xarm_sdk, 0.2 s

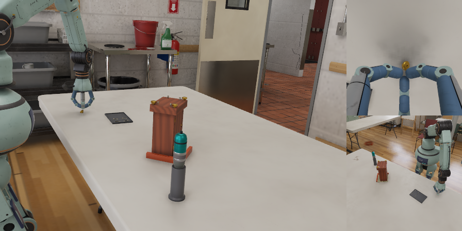R 387 340 25, 0 0 -100, 27 96 0, 7, tips 0 -11 132, 10 6 132, -10 6 133. Base. Camera -50 -1214 494, 50 81 -29, 86 -51 6
arm.set_servo_cartesian([386.7, 339.6, 25.0, -179.9, 0.2, 164.2])
arm.set_gripper_position(40)
arm.move_thumb(0.0, -11.4, 132.5)
arm.move_index(9.9, 5.7, 132.3)
arm.move_middle(-9.6, 5.8, 132.9)
base.move(0.0, 0.0, 0.0)

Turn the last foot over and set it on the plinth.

arm.set_servo_cartesian([382.2, 340.1, 16.7, -179.9, 0.2, 164.1])
arm.set_gripper_position(39)
arm.move_thumb(0.0, -11.6, 132.5)
arm.move_index(9.2, 6.0, 132.4)
arm.move_middle(-9.5, 5.9, 132.4)
base.move(0.0, 0.1, 0.0)
